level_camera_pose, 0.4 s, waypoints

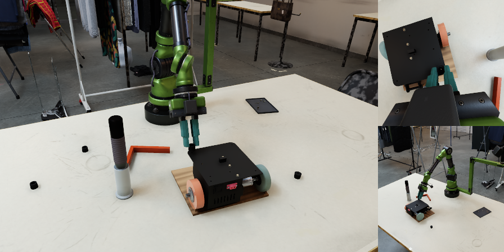R 14 434 688, 12 88 -47, -97 0 -26, 17. Camera 557, 1 49 87, 100 -2 0
R503609422512588453403500474017

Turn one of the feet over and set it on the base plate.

R503610422512588453403500474000
